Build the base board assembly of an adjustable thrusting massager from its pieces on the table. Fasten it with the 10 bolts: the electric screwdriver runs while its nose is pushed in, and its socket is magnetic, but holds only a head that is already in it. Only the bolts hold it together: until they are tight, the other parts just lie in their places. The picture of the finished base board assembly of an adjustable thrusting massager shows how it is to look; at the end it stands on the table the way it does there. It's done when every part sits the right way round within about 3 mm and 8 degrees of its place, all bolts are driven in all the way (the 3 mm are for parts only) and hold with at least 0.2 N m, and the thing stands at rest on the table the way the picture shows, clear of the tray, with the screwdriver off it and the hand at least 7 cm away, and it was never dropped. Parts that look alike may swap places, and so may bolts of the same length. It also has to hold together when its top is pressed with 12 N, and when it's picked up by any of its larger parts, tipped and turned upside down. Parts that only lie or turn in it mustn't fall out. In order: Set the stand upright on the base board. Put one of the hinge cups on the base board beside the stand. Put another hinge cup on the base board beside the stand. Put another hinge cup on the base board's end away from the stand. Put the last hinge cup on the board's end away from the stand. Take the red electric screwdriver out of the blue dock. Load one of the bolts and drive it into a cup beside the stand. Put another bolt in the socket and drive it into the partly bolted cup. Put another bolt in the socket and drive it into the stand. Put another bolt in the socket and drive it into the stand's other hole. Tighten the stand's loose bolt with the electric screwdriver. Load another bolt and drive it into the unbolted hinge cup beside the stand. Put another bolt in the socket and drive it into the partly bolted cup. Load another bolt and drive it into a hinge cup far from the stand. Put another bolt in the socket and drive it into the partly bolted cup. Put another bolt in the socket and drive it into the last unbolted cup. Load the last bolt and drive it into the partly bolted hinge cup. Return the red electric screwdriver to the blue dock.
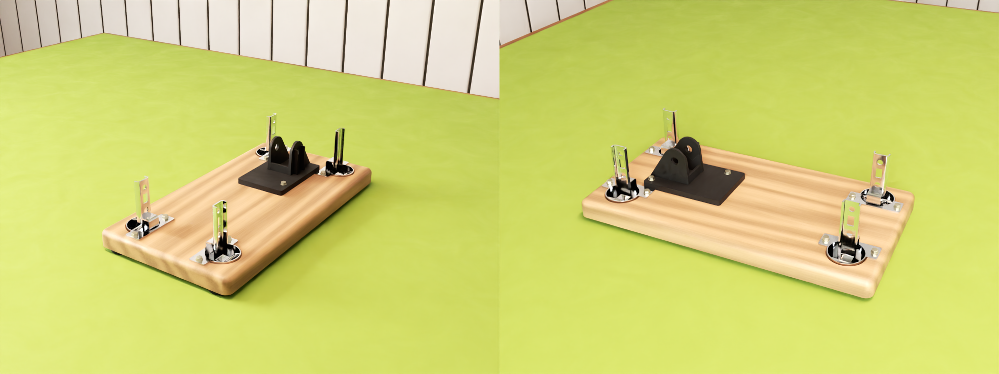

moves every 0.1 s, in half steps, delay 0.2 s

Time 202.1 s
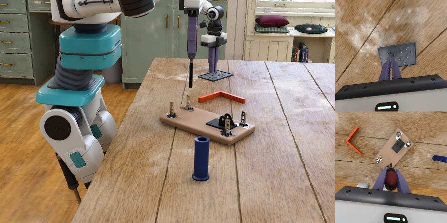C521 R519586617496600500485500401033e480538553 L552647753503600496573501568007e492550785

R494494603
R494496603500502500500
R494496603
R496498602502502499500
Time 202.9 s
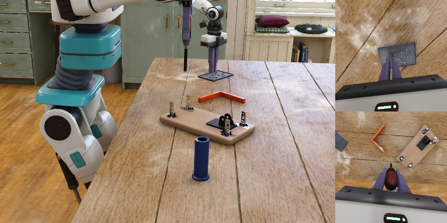C521 R517585663496600501483500402033e499533588 L552647753503600496573501568007e492550785

R500496541
R503498520
hold
hold
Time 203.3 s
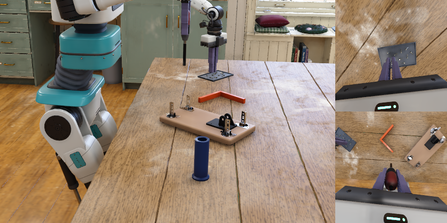C521 R516584676497600501482501402033e501531602 L552647753503600496573501568007e492550785

hold
hold
hold
hold
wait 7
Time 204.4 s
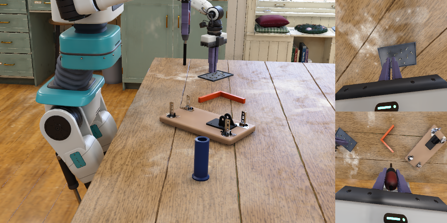C521 R516584676497600502482501402033e501531602 L552647753503600496573501568007e492550785

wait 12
L502502499500500500503
L504506499
L503510497500502500500
L505514495
L507516494500502500500
L505516495
